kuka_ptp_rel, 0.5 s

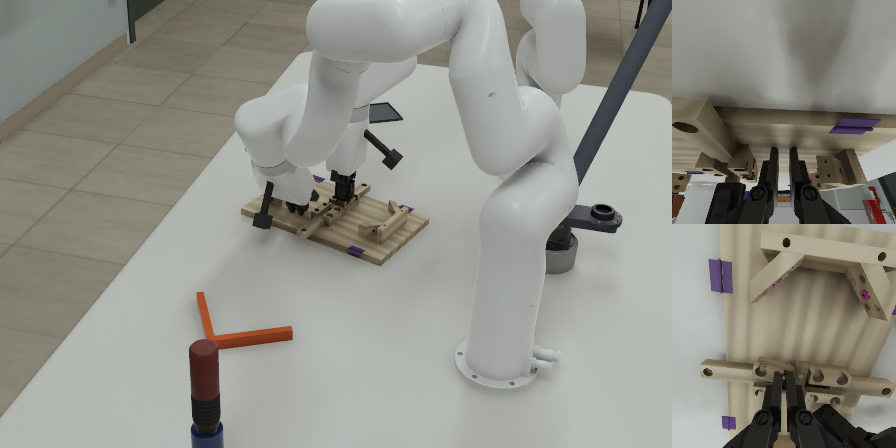R joints 21 11 20 135 -7 35 -122, 387 -40 63, 0 -1 -100, 20 98 -1, 5. L joints 20 25 10 122 53 35 61, 468 6 43, -12 -53 -84, 97 -24 1, 11. Camera 65 1464 896, 19 -84 -51, -97 -24 4

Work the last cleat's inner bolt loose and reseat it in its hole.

R: GRIP(0.0)
